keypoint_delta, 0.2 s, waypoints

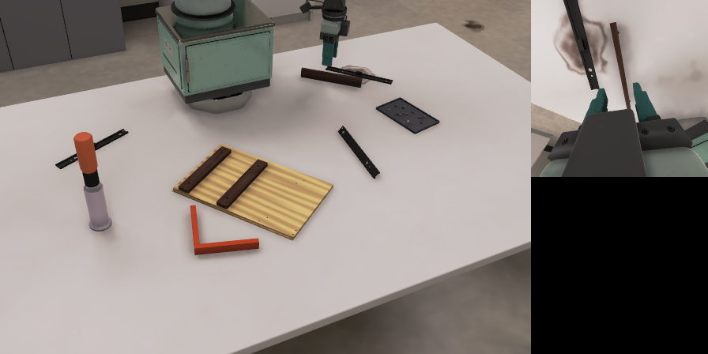R 205 810 1572, 0 100 0, -32 0 -95, 48. Camera 884, 1 63 78, 100 -2 0

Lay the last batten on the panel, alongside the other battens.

R504508500499500500499500499
